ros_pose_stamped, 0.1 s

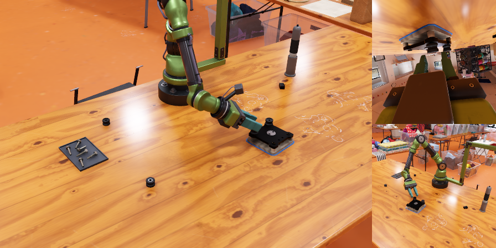R 389 16 70, 33 79 -51, -93 38 0, 34. Camera 1199 -852 815, -68 50 -54, 59 81 1
pose: {position: {x: 0.3892, y: 0.0159, z: 0.0702}, orientation: {x: -0.485, y: 0.722, z: 0.274, w: 0.410}}
gripper: {position: 0.0344}

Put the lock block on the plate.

pose: {position: {x: 0.3880, y: 0.0186, z: 0.0772}, orientation: {x: -0.488, y: 0.722, z: 0.276, w: 0.405}}
gripper: {position: 0.0384}
